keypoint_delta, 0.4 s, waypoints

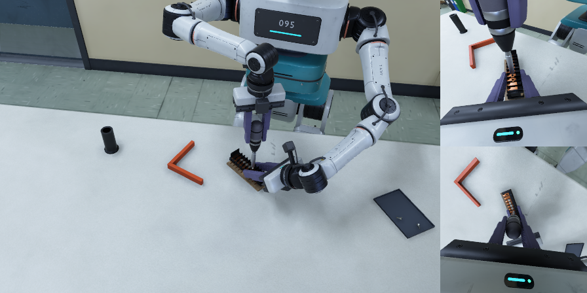R 101 792 841, 0 100 0, 98 0 18, 35. L 103 931 839, -52 57 63, 77 -1 64, 38. Base. Camera 961, 0 70 71, 100 0 0

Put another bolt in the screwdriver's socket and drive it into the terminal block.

R500503500509501502489501498 L500500500493500494508500506
